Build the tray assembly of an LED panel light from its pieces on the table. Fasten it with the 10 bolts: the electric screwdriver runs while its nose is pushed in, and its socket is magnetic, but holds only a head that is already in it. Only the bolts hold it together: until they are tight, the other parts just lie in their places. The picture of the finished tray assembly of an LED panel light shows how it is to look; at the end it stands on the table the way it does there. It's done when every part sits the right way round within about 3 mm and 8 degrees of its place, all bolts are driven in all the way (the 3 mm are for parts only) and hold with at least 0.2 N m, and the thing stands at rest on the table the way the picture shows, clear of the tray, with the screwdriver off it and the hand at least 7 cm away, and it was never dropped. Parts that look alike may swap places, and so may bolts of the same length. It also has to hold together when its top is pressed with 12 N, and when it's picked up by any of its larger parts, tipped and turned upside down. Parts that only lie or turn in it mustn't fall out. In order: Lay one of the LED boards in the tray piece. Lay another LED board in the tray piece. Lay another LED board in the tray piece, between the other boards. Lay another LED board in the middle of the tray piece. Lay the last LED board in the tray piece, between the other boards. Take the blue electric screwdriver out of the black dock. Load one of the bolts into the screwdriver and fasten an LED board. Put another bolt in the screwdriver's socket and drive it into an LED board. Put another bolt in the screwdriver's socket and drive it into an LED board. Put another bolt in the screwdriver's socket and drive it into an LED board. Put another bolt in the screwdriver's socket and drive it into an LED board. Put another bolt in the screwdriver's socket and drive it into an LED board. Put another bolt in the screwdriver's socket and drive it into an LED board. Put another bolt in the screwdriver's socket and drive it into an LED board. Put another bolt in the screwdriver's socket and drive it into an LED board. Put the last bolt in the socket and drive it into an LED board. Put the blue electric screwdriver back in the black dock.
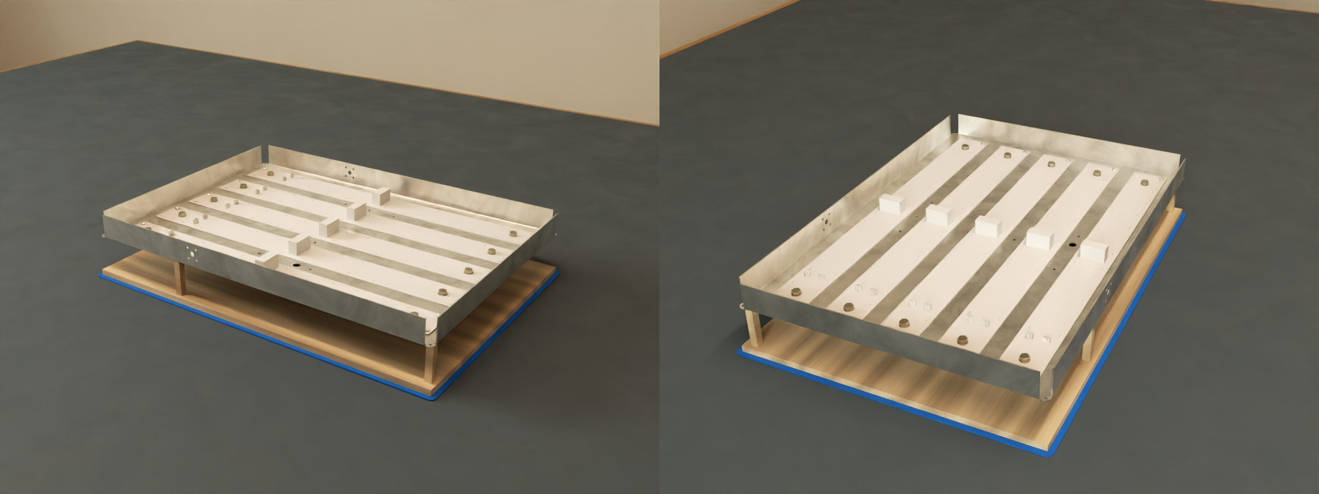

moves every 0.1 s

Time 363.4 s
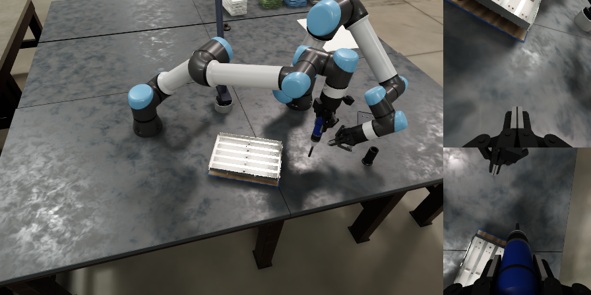C548 R600693456497600500525501403038 L630743480433570524492461592000

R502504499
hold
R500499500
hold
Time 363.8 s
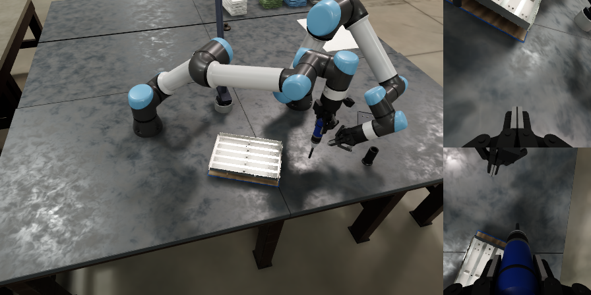C548 R600694456497600500525501403038 L630743480433570524492461592000

hold
hold
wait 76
L501498501500500500540
L503491502499501499540
